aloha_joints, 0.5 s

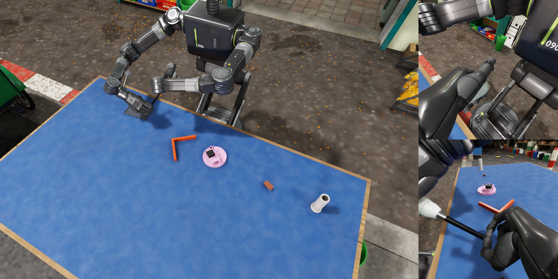R joints 58 41 -53 76 116 -79 -29, 468 -148 105, -52 38 -77, 47 87 11, 0, tips 19 38 106, 21 51 108, 7 45 62, -10 43 56, -22 41 51. L joints 91 4 -97 75 -33 88 144, 286 -71 186, -66 37 -65, 49 87 0, 0, tips 67 -95 78, 21 -47 87, 5 -44 83, -11 -37 76, -29 -43 73. Torso joints 251. Base. Camera 1131 563 1065, -52 -28 -81, -46 89 -1
[1.590, 0.063, -1.698, 1.312, -0.572, 1.535, 2.513, 0.00, 0.067, -0.095, 0.078, 0.021, -0.047, 0.087, 0.005, -0.044, 0.083, -0.011, -0.037, 0.076, -0.029, -0.043, 0.073, 1.015, 0.719, -0.919, 1.329, 2.031, -1.376, -0.503, 0.00, 0.019, 0.038, 0.106, 0.021, 0.051, 0.108, 0.007, 0.045, 0.062, -0.010, 0.043, 0.056, -0.022, 0.041, 0.051, 0.251, 0.000, 0.000, 0.000]

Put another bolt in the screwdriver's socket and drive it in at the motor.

[1.628, 0.015, -1.726, 1.275, -0.591, 1.601, 2.535, 0.00, 0.065, -0.096, 0.080, 0.022, -0.046, 0.082, 0.005, -0.044, 0.077, -0.011, -0.038, 0.071, -0.029, -0.043, 0.071, 1.015, 0.720, -0.919, 1.329, 2.030, -1.376, -0.502, 0.00, 0.020, 0.044, 0.103, 0.021, 0.045, 0.105, 0.007, 0.045, 0.062, -0.010, 0.043, 0.056, -0.021, 0.041, 0.052, 0.251, 0.000, 0.000, 0.000]
